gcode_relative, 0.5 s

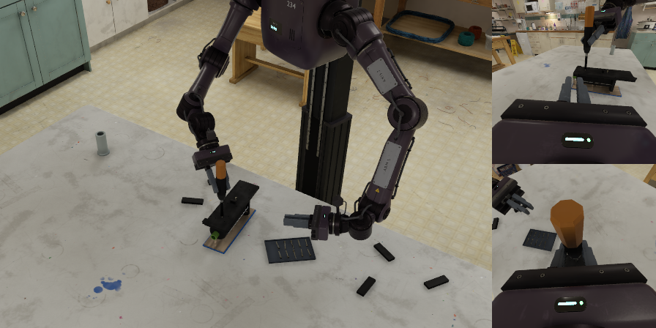R 511 171 212, 20 74 -64, 97 -26 0, 28. L 414 368 167, 63 -77 -10, -77 -63 -10, 10. Base. Camera 1302 1258 1332, -50 -62 -61, -78 62 1

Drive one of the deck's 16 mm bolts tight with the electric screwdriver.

T1 G91 G1 X-0.7 Y-0.8 Z-3.8 A0.0 B0.0 C0.0 S0.0
